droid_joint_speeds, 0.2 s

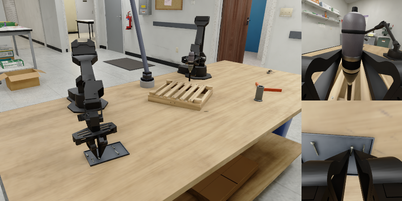R joints -22 38 73 0 69 162, 534 -658 15, 0 0 -100, -6 -100 0, 9. L joints 61 -8 158 3 -64 -1, 250 151 192, 53 -85 8, -85 -53 1, 35. Camera 1199 -960 512, -71 59 -37, 64 77 0

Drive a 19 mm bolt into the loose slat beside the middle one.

[-0.02, 0.00, 0.00, -0.01, -0.04, 0.01, 1.00, 0.00, 0.00, 0.00, 0.00, 0.00, 0.00, 0.62]
